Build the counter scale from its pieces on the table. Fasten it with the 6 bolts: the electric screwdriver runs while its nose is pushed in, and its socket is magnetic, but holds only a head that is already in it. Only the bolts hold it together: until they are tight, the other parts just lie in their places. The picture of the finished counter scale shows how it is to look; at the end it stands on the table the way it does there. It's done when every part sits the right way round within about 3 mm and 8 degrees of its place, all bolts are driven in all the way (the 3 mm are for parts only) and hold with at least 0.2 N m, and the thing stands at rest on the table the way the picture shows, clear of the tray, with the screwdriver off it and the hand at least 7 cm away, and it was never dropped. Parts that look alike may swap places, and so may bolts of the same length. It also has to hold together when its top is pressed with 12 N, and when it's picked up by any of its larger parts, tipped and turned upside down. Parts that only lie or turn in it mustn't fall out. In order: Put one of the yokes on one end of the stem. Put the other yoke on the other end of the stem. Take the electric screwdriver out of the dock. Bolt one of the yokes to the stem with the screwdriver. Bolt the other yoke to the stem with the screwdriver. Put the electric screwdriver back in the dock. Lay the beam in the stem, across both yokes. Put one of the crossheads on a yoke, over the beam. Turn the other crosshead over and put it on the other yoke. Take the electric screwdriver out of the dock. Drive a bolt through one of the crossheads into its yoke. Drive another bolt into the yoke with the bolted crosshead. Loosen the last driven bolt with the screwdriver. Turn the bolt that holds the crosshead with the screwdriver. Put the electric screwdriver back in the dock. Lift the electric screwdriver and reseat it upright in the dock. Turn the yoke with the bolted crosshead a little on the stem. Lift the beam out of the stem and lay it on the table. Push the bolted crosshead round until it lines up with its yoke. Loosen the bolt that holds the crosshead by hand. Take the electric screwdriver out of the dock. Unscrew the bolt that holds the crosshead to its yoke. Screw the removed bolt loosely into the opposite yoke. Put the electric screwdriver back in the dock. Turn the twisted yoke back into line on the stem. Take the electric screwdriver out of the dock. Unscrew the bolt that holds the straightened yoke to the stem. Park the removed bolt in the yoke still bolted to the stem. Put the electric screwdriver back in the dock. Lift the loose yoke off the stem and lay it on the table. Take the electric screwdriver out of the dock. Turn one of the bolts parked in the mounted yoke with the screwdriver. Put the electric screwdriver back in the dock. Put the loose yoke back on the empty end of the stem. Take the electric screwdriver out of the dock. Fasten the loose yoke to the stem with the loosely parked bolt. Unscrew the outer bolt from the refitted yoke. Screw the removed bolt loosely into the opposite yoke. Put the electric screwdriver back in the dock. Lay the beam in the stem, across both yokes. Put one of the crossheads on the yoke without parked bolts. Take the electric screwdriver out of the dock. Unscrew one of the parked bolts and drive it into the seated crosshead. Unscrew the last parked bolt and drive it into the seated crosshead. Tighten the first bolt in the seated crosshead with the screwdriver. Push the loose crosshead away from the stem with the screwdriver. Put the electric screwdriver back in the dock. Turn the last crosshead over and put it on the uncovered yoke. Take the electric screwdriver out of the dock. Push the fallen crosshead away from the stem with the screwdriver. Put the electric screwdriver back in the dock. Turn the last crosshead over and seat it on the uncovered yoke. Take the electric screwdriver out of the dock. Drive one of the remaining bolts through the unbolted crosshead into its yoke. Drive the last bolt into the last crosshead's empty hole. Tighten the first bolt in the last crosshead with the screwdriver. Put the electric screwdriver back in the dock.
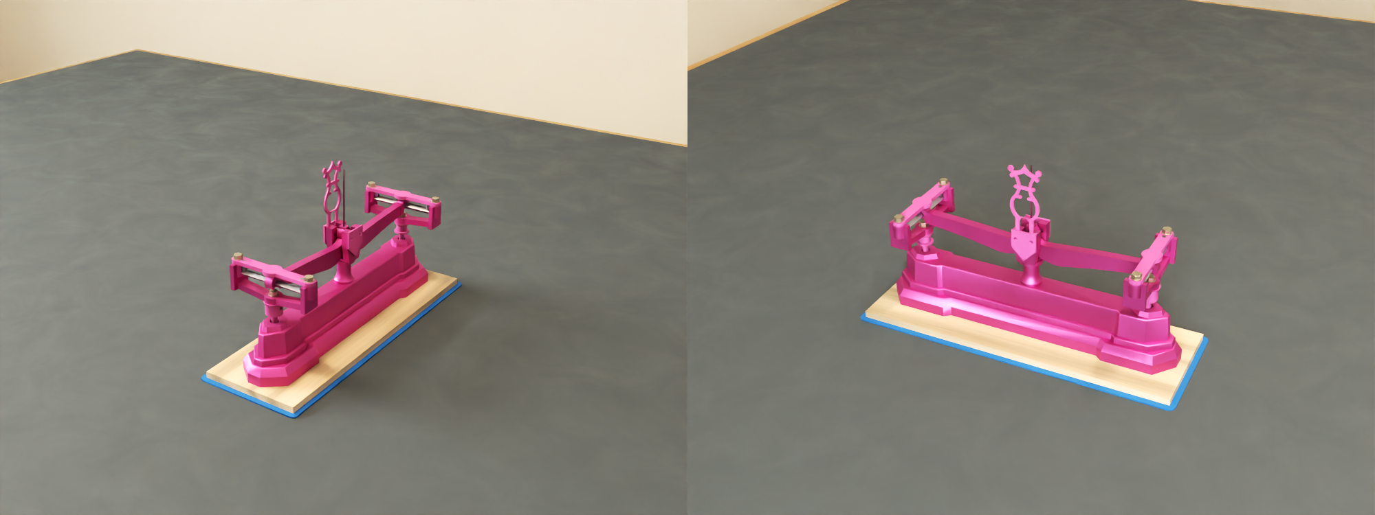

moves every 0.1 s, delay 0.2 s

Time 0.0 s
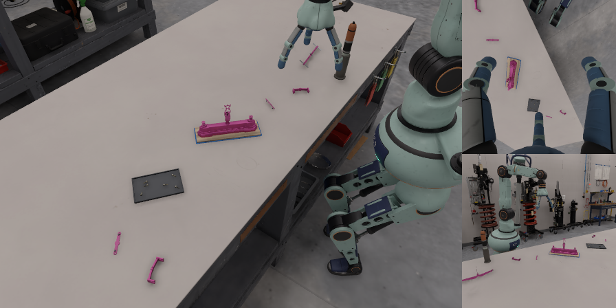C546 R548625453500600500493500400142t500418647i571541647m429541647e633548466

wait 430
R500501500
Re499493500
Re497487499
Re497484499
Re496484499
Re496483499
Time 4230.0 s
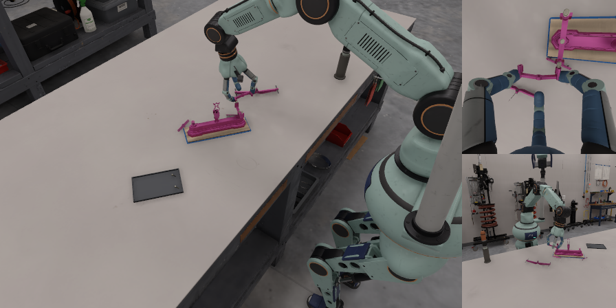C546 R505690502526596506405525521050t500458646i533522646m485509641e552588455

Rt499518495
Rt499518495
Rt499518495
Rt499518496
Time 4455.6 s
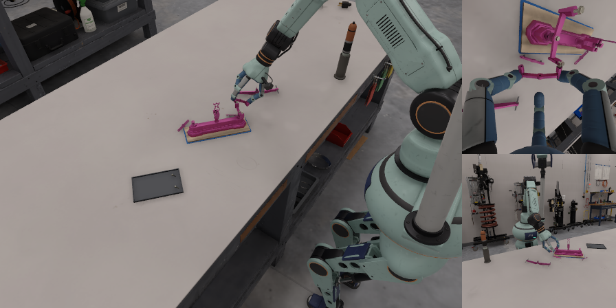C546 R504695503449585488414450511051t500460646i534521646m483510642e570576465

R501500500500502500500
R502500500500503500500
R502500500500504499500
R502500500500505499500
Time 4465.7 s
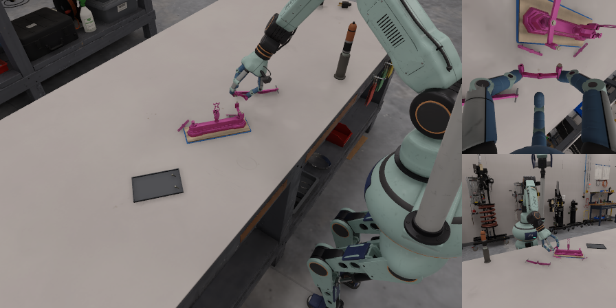C546 R503690508449585489414451513051t500460646i534521646m483510642e571575465

hold
hold
hold
hold
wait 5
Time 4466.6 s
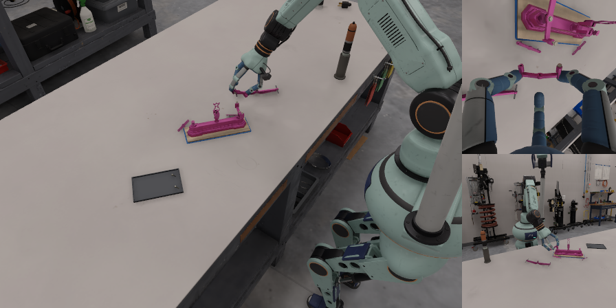C546 R503689508449585489414451513051t500460646i534521646m483510642e572575465

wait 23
R500499500
R499495499500501499500
R499490496500501498500i487481494
R499481491501503496500
R498473486501504494500
R497470477501504492500
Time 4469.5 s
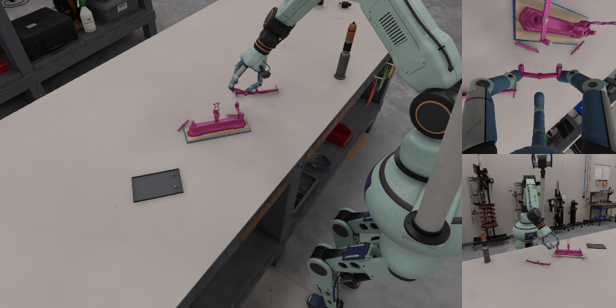C546 R503684507452587491413453515051t500460646i534521646m483510642e572571462

R496473469501504491500
R495479461501504490500
R494486455501503490500
R493496453501502490500
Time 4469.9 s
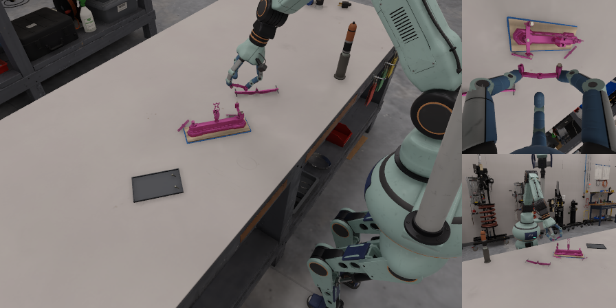C546 R502673493463593495409465520051t500460646i534521646m483510642e574560449

R492504454500501490500
R492510455501500491500
R494516456501500491500
R494522457502500491500
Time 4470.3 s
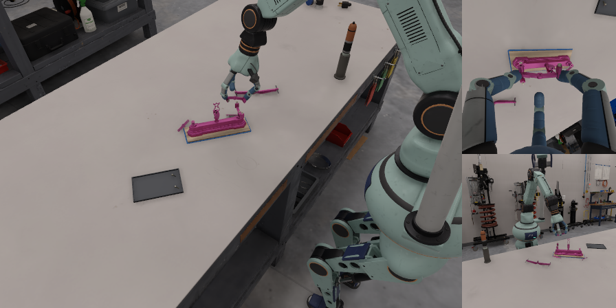C546 R499673476475597498405476521051t500460646i534521646m483510642e572557441

R495527460503501491500
R495533463503502492500
R495537469504502492500
R496536476505502493500
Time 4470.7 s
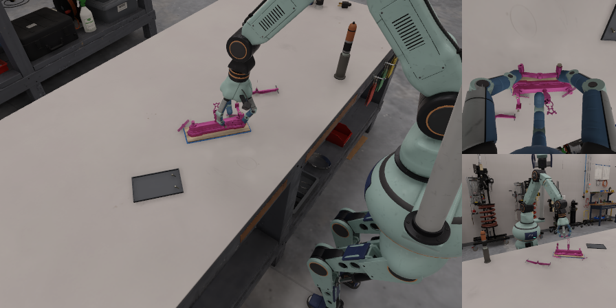C546 R497686456490599503403490521051t500460646i534521646m483510642e561562433

R497534481505503495500
R499526488504503496500
R499517493503502498500
R500509497
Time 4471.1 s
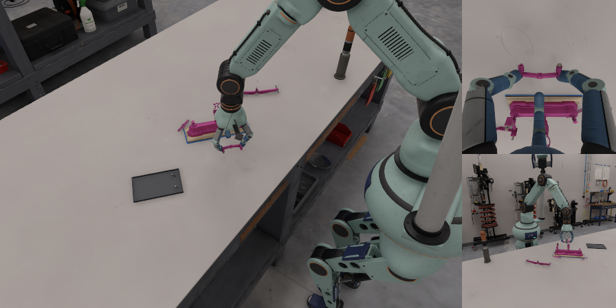C546 R496699448499600510403496524051t500460646i534521646m483510642e553569430

R500503499501501500500
hold
hold
hold
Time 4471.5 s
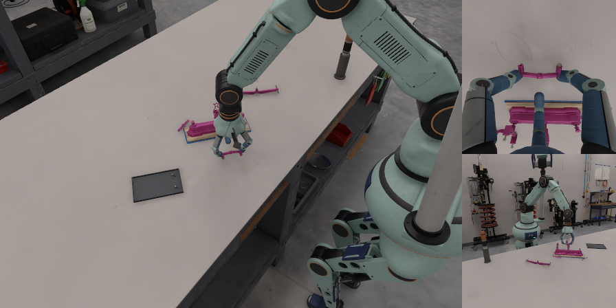C546 R496703447500599512403497526051t500460646i534521646m483510642e550572429

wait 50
R500503500
R500505500500500499500
R500505500500501499500
R500505500
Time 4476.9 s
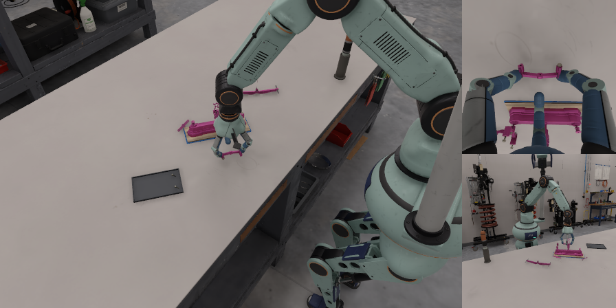C546 R496704447500599512403497526051t500460646i534521646m483510642e549573429

R500506500500501499500
R500506500
R500506500
R500506500501501499500
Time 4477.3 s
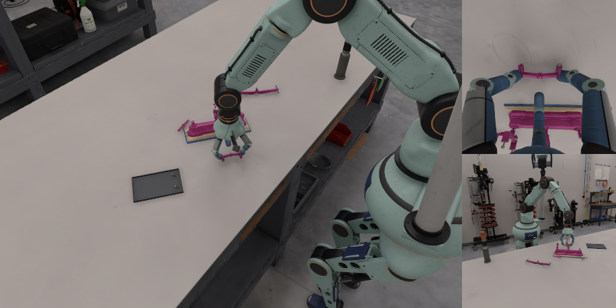C546 R496706447502599512404498527051t500460646i534521646m483510642e548575429

R499505501
R499504500
R500503500
R500503500
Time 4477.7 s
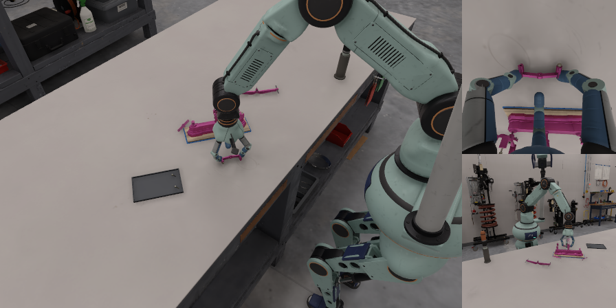C546 R496709447503599513404499528051t500460646i534521646m483510642e546577429

hold
R500500500
hold
hold
hold
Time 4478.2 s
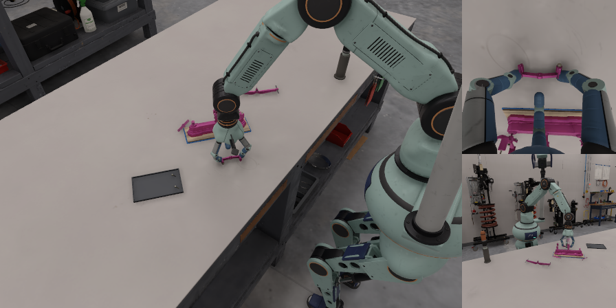C546 R496709447503599513404499528051t500460646i534521646m483510642e546578429

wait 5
R501500501t500517495i485480493m501499499
Rt500518495i484480493m503498498
Rt500514497i485488496m502498499
Rt500504499i496494499m500500501
Rt500498500i501500500m497502501
R500499500t500496500i504500500m495503501
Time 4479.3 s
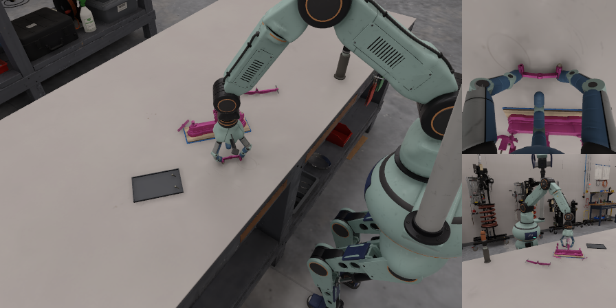C546 R496709447503599513404499528049t500460646i533523646m485509641e546577429

Rt500496500i505501500m495503501
Rt500497500
Rt500499500
Rt500502500i499498500m488507502
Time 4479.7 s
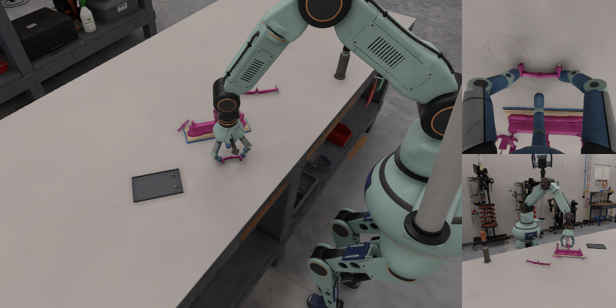C546 R496709447503599513404499528058t500456646i537523646m480512642e546577429

Rt500498500i503500500m483510503
Rm484509503
R500499500t500496500i504501500m489506502
Rt500496500i504502500m492504501
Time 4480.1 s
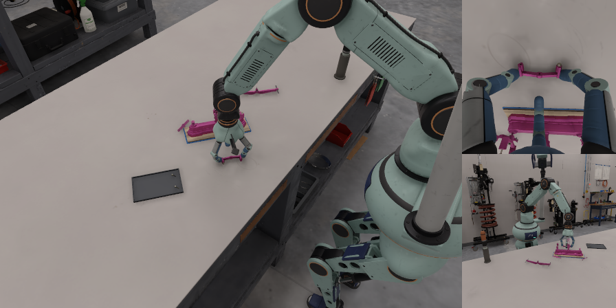C546 R496709447503599513404499528066t500455646i538523646m470517644e546577429

R500499499
R500498499m497502500
R500496500
R500494500
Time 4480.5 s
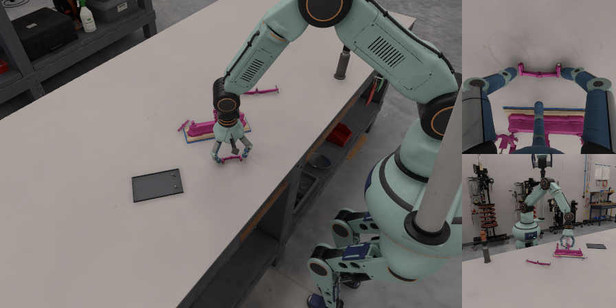C546 R496708447503599513404499528082t500450646i542525646m458524646e546577429

R500492500
R500488500
R500486501
R500491501
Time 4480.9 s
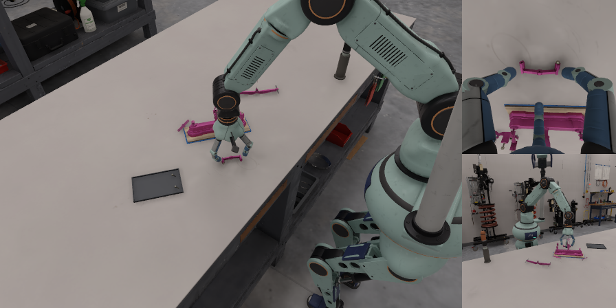C546 R496706447503599513404499528083t500450646i543525646m457525646e547575429

R500497500
hold
hold
hold
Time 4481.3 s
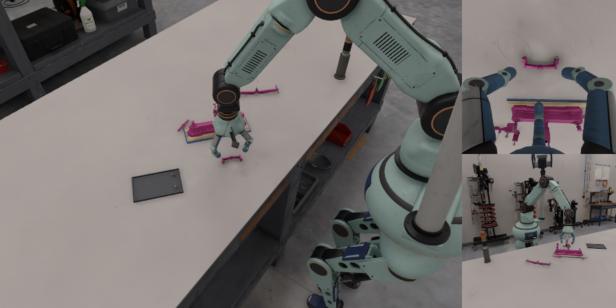C546 R496702447503599513404499528083t500450646i543525646m457525646e549573429

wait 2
Rt500504500i497498500m503498500
R500499500498500501500t500507500i492495500m508495500
R500498501496500501500t500516498i481489497m519489497
R500497501494500501500t500525494i470482490m531482490
R500497500493500501500t500530490i466480484m534480484
R500497501493500501500t500522493i476486489m524487489
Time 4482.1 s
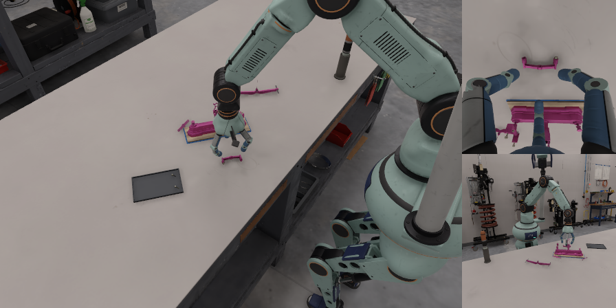C546 R496702447502599510404499528064t500459646i534520646m466520646e550573429

R500497501495500502500t500488506i517510509m483510509
R500498500497500501500
hold
hold
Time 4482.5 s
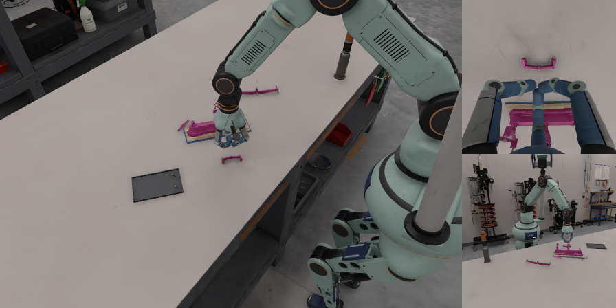C546 R496700447500600500404500528023t500477644i516509642m484509642e551572432

hold
hold
hold
hold
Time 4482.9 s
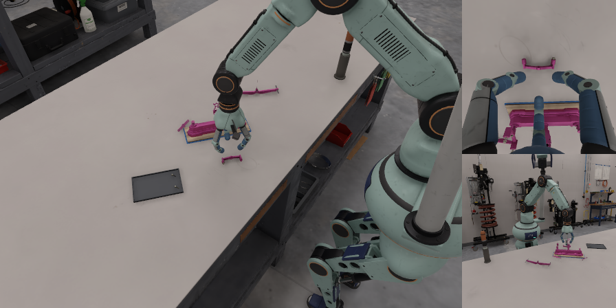C546 R496700447500600500404500528051t500466647i529517647m471517647e551572432

hold
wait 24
R501501498
R502503495
R503505490
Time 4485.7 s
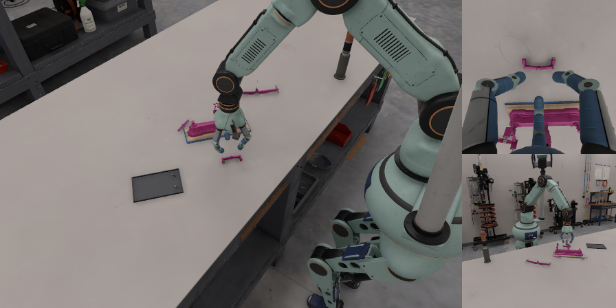C546 R496700447500600500404500528051t500466647i529517647m471517647e551572432

R503506487
R503508486
R503510486
R502512490
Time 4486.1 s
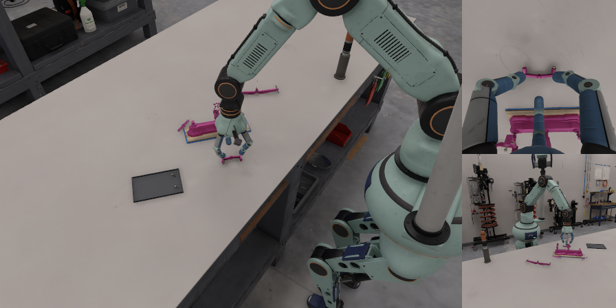C546 R497702442500600500404500528051t500466647i529517647m471517647e551572431

R501514495
R500513499
R499509502
R499504504
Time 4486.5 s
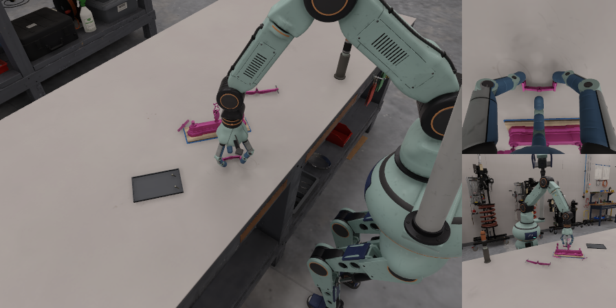C546 R498709439500600500404500528051t500466647i529517647m471517647e548575429

R499501505
R499500506
R499499507
R499497508
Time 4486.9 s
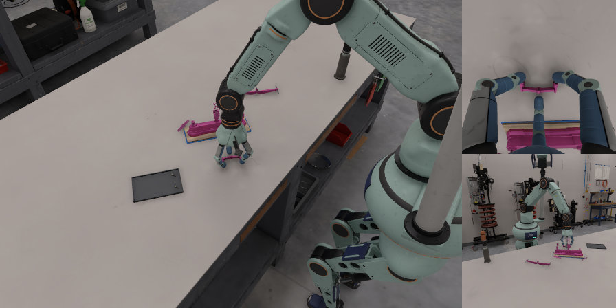C546 R498710440500600500404500528051t500466647i529517647m471517647e547576430

R498496509
R497494510
R497493510
R497493511
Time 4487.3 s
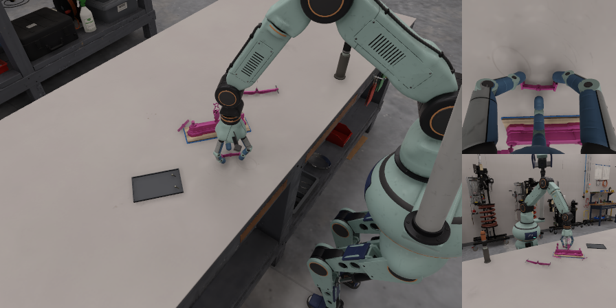C546 R497708445500600500404500528051t500466647i529517647m471517647e548576432

R498494511t500498500i501501500m498501500
R499492508
R499490504t500498500i502501500m498501500
R500488499t500491500i509505500m492505500
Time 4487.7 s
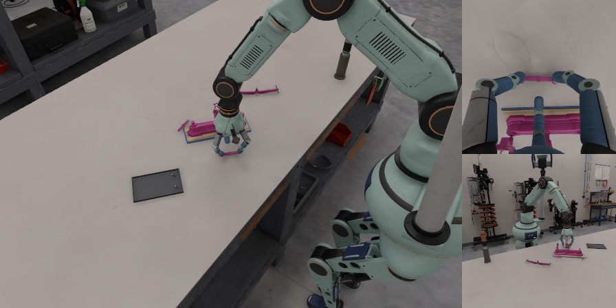C546 R496705449500600500404500528053t500465647i530517647m470517647e549575434

R502487494t500498500i502501500m498501500
R502490492t500489500i510506500m490506500
R501493492t500490500i508505500m491505500
R501496495
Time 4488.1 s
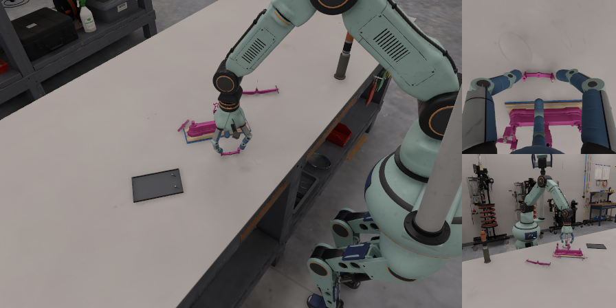C546 R496699447500600500404500528067t500459647i536521647m464521647e552571432

hold
hold
hold
Ri501500500
hold
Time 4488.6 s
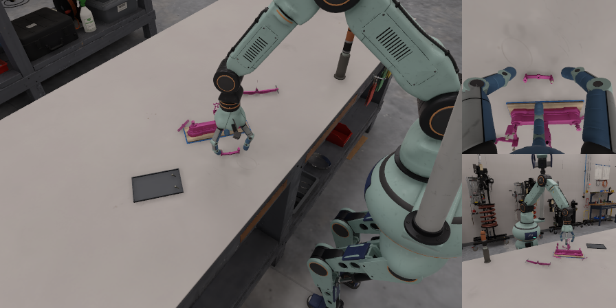C546 R497698446500600500404500528084t500450647i543525647m457525647e552570432

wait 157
R499500504500501500500
R498499509
R498499513500501500500
R498500515500502500500
R497501515
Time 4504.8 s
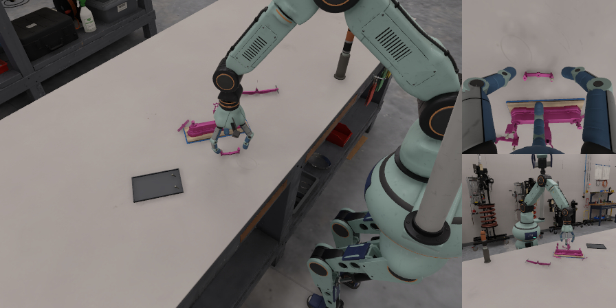C546 R496698449500600500404500529084t500450647i543525647m457525647e552571433

R498501512500501500500
R499500507
hold
R500500500
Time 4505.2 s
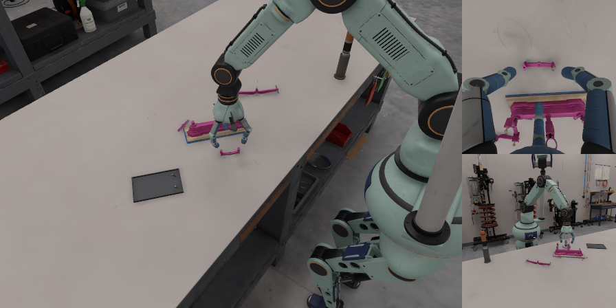C546 R495699454500600500405500531084t500450647i543525647m457525647e552573436

hold
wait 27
R500503500
R500507500
R500512500
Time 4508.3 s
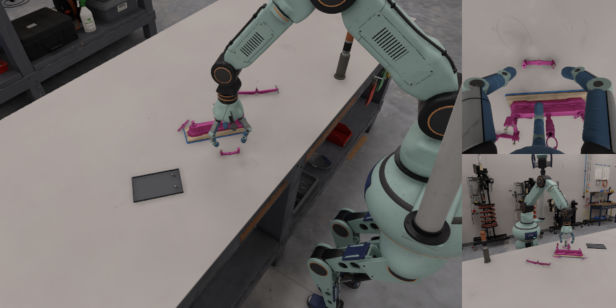C546 R495699454500600500405500531084t500450647i543525647m457525647e552573436

R500516499500501500500
R500516499
R500513500
R500509501
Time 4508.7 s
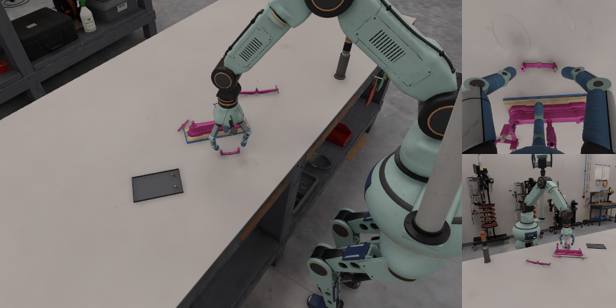C546 R495704454500600500405500532084t500450647i543525647m457525647e549577437

R500506501
R500504500
hold
hold
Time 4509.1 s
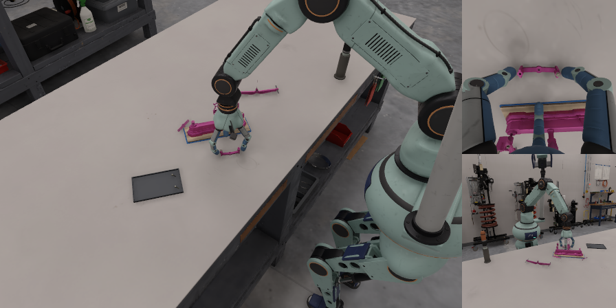C546 R495708454500600500405500532084t500450647i543525647m457525647e548579437

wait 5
Rt500502500i498499500m502499500
Rt500503500i496498500m504498500
Rt500505499i493496499m507496499
Rt500501500i499500500m501500500
Rm501500500
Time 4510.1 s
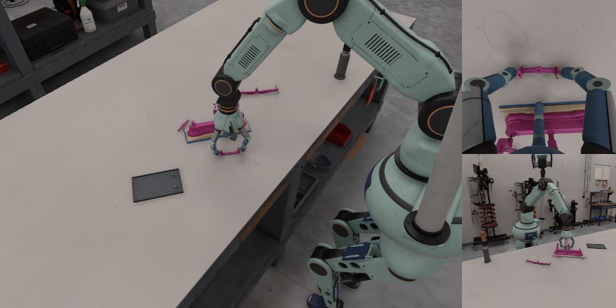C546 R495708454500600500405500532079t500452647i541524647m459524647e548579437

Rt500504500i496497500m504498500
Rt500506499i493495499m506496499
hold
Rt500506499i494495499m504497499
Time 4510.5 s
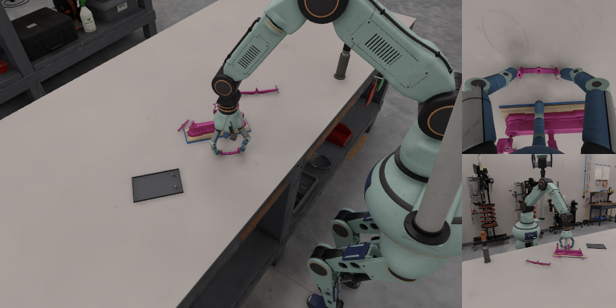C546 R495708454500600500405500532074t500453647i539524647m463522647e548579437

Ri494494499
hold
Rt500505500i495493499m501500500
hold
hold
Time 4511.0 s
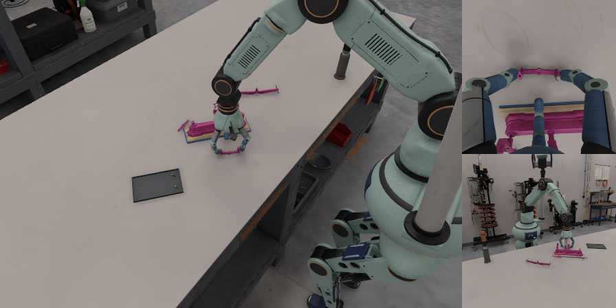C546 R495708454500600500405500532069t500454646i537524646m468518645e548579437

hold
R500499500
R500498500
R500496500
R500495500i496493499
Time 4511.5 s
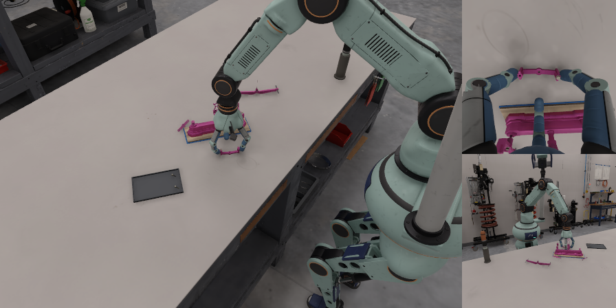C546 R495708454500600500405500532069t500454647i538524646m468518645e548579437

R500493501
R500490501
R500488501
R500487500
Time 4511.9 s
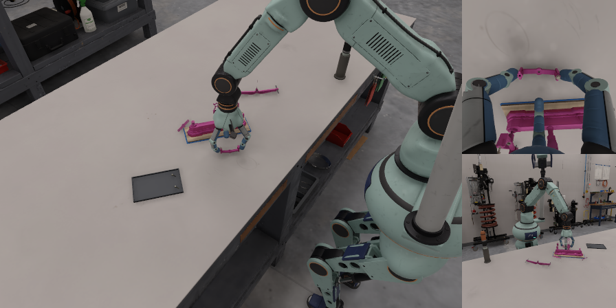C546 R495705455500600500405500532069t500454647i538524646m468518645e549577437

R500491499i496493499
hold
R500499500
hold
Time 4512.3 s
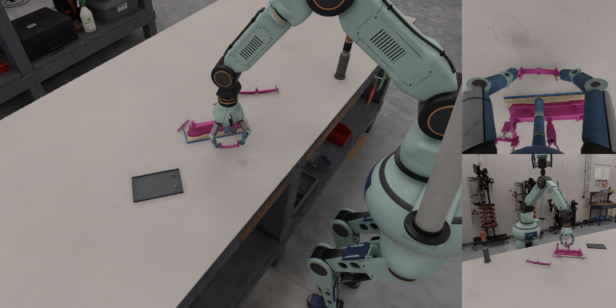C546 R495701455500600500405500532069t500454647i538523646m468518645e551574436

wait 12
Ri496493499
hold
hold
hold
hold
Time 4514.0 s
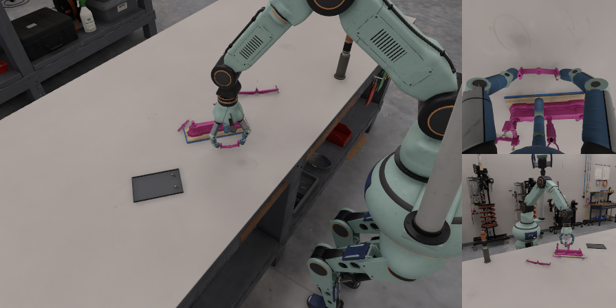C546 R495701455500600500405500532069t500454647i539523646m468518645e551574436

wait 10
R500495500500498501500
R499488500501496501500
R498477500501494502500
R497467501501492503500
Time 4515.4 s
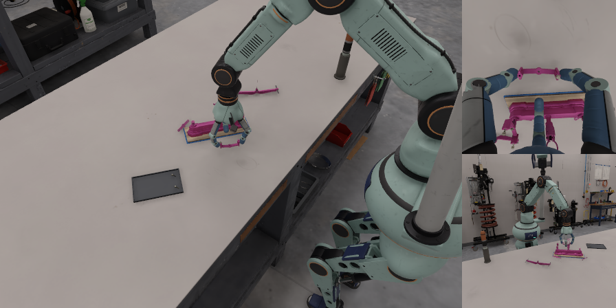C546 R495698455499600500404499529069t500454647i539523646m468518645e552572435

R497457501502489504500
R497452501503487504500
R495449501503486505500
R493449501504486505500
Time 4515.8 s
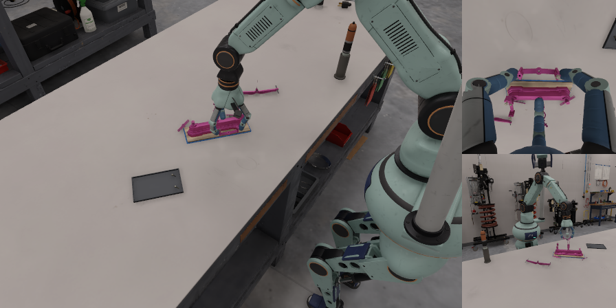C546 R493681455493600503401493514069t500454647i539523646m468518645e561562432

R491450503504486505500
R490451505504485505500
R487451507505484505500
R484452508506483505500
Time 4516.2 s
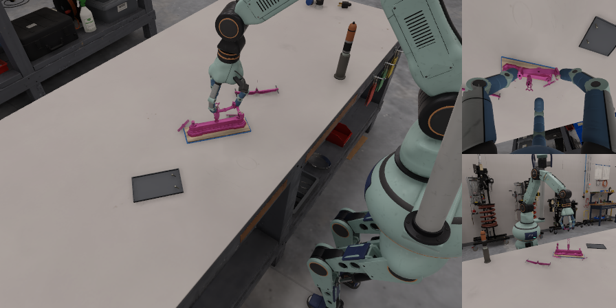C546 R490661456485599506401485494069t500454647i539523646m468518645e569555429

R481457510507481504500
R478462512507478503500
R473475514507475500500
R469490515507474498500
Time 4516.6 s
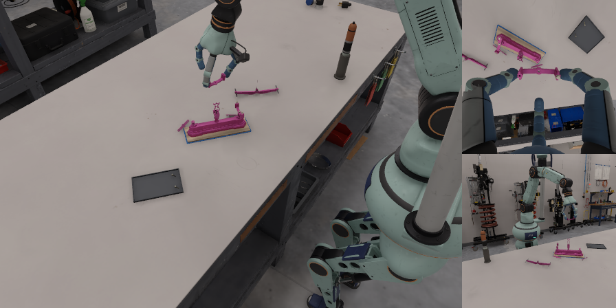C546 R481639461475596509410481460069t500454647i539523646m468518645e574551428

R469508515506474496500
R472523514505474494500
R477536512503476492500
R482545510502479492500
